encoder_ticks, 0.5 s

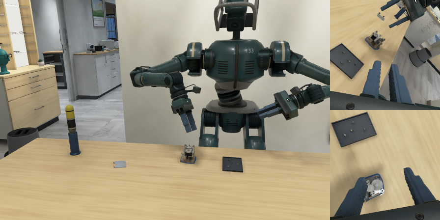R joints 68 55 -68 105 -100 68 -33, 511 -186 152, 30 37 -88, 95 -21 24, 60. L joints 53 57 -60 108 -55 46 -31, 443 88 200, 8 -92 -38, -84 -27 47, 15. Torso joints 360. Base. Camera 1529 -83 530, -94 -19 -28, -19 98 -3
2817,2669,1269,3245,914,2821,1669,60,2646,2698,1360,3278,1424,2577,1694,15,360,0,0,2048

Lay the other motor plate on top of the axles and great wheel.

2821,2683,1293,3174,948,2892,2039,60,2646,2697,1360,3277,1424,2577,1694,15,360,0,0,2048
